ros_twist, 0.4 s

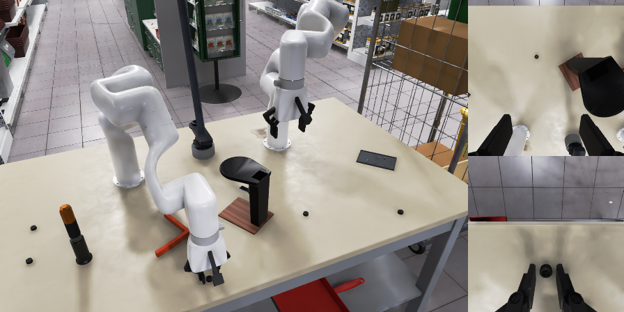R 640 -180 30, 0 0 -100, 0 -100 0, 30. L 432 167 304, 0 0 -100, 0 -100 0, 89. Camera 1282 -328 856, -78 29 -55, 36 93 -3

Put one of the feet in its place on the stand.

right_twist: {linear: {x: 0.001, y: 0.002, z: -0.005}, angular: {x: 0.00, y: 0.00, z: 0.00}}
right_gripper: {position: 0.013}
left_twist: {linear: {x: 0.000, y: 0.000, z: 0.000}, angular: {x: 0.00, y: 0.00, z: 0.00}}
left_gripper: {position: 0.089}
